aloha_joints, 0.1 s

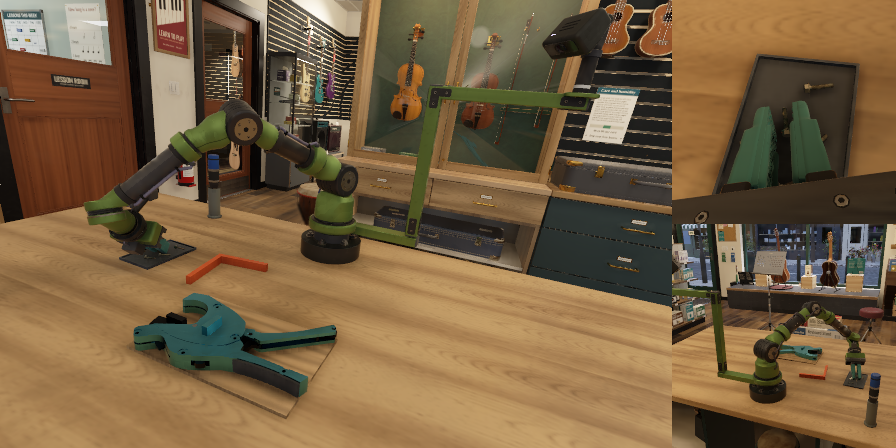R joints 24 60 -21 75 -51 93 -73, 260 -362 21, -73 -23 -64, -29 96 0, 16. Camera 854 318 388, -89 -32 -31, -37 93 9
[0.424, 1.054, -0.358, 1.307, -0.884, 1.631, -1.280, 0.17]

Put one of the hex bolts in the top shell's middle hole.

[0.424, 1.056, -0.357, 1.308, -0.882, 1.628, -1.278, 0.00]
